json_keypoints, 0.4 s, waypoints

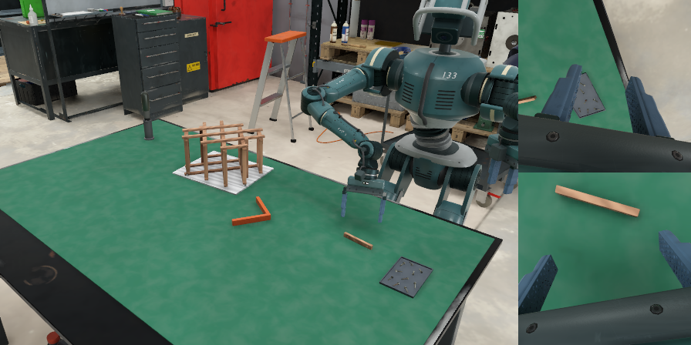R 495 -8 61, 34 15 -93, 40 -92 0, 104. L 438 340 273, 0 0 -100, 55 83 0, 46. Base. Camera 1643 535 821, -69 -58 -44, -65 76 1
{"right": {"points": [453.4, -25.9, 172.5, 469.8, 49.2, 61.5, 519.5, -64.5, 61.2]}, "left": {"points": [438.3, 339.5, 392.7, 456.4, 367.2, 272.7, 419.7, 312.1, 272.7]}, "base": [0.0, 0.0, 0.000]}

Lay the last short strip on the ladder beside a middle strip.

{"right": {"points": [468.7, -27.8, 170.6, 473.4, 43.5, 58.5, 535.6, -52.2, 58.4]}, "left": {"points": [438.3, 339.4, 392.9, 456.3, 367.1, 272.9, 419.8, 311.9, 272.9]}, "base": [0.0, -0.1, 0.000]}
